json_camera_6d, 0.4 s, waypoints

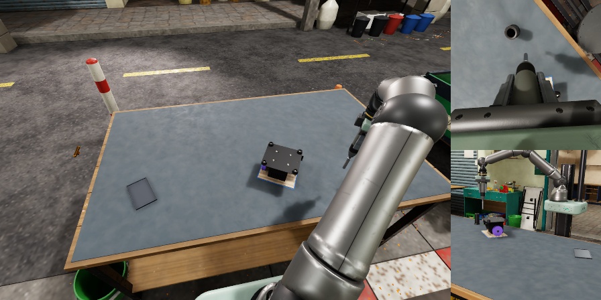R 503 -26 805, -1 70 72, -52 61 -60, 35. Base. Camera 841, 0 -70 -71
{"arm": {"position": [0.503, -0.026, 0.805], "rotation": [0.852, 0.379, -0.361, -0.523, 0.607, -0.598], "gripper": 0.035}, "base": [0.000, 0.000, 0.000]}

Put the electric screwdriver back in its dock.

{"arm": {"position": [0.567, -0.014, 0.820], "rotation": [0.823, 0.407, -0.397, -0.568, 0.588, -0.576], "gripper": 0.026}, "base": [0.000, 0.001, 0.000]}
